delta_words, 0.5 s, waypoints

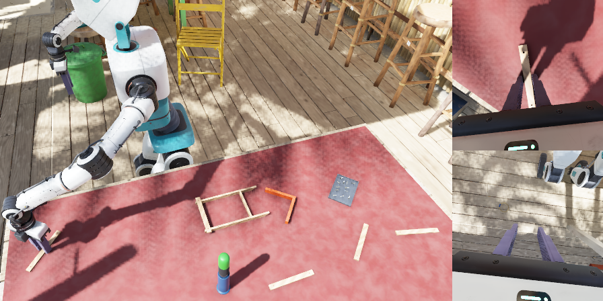R -754 1019 1400, 0 100 0, 31 0 -95, 49. L -656 1173 623, 0 100 0, 95 0 -32, 23. Base. Camera 1186, 1 72 69, 100 -1 0

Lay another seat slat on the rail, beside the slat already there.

R right 0 tipaway 0 L right 2 up 10 tipaway 0 close 23
